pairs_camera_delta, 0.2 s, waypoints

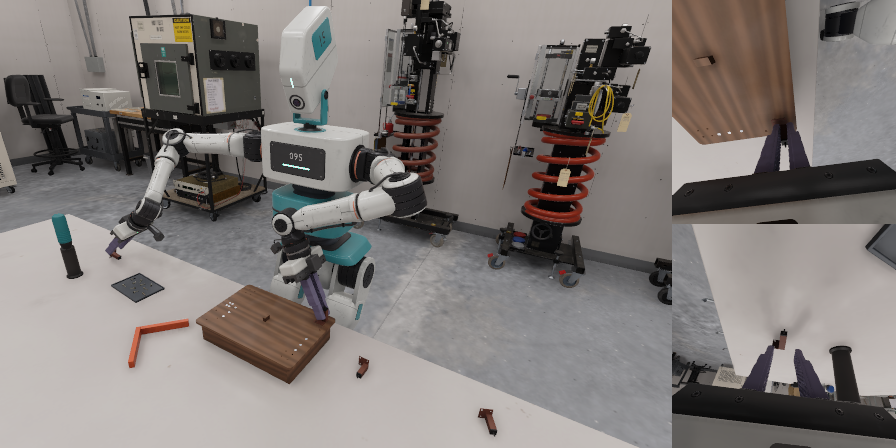R -799 86 1318, -71 52 47, -31 37 -88, 38. L -36 234 958, 33 93 17, 50 -33 80, 12. Base. Camera 687, 4 -92 -40

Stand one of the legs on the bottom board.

R: position x=+0 y=+1 z=+0 rotation rx=+0.1 ry=+0.0 rz=+0.0 | L: position x=+0 y=+4 z=+2 rotation rx=+0.3 ry=+0.0 rz=+0.1 grip=-12 | base forward=+0 left=+0 turn_left=+0.0
